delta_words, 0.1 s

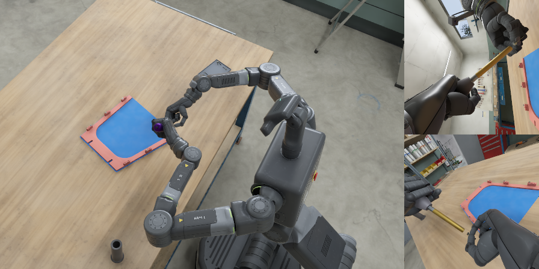R 71 1527 1136, 4 49 -87, -97 23 9, 0, tips 19 41 105, 19 53 107, 6 45 62, -10 43 56, -22 42 51. L -37 1420 1058, -92 31 25, -7 50 -86, 0, tips 36 -63 103, 20 -36 71, 6 -34 71, -9 -30 66, -21 -29 65. Base. Camera 1631, 10 80 59, 99 -12 0

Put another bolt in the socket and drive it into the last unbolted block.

R down 1t501515491i503486490m500500500r500500499l500500500 L right 2 down 1 away 2 tipright 1t499498498i502493484m501490484r498486487l499489484 B500500500
